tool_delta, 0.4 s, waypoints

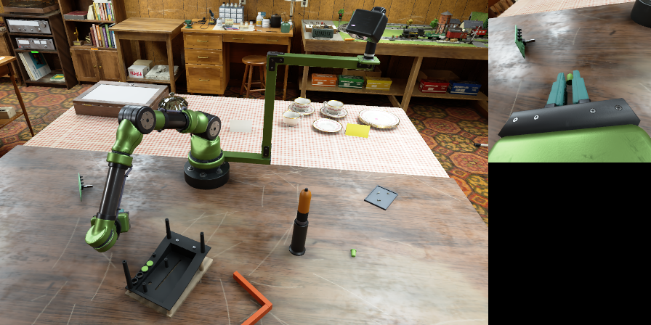R -376 722 796, -17 45 88, 98 0 19, 16. Camera 1515, 1 55 84, 100 -2 0

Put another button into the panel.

R487522427479457516498
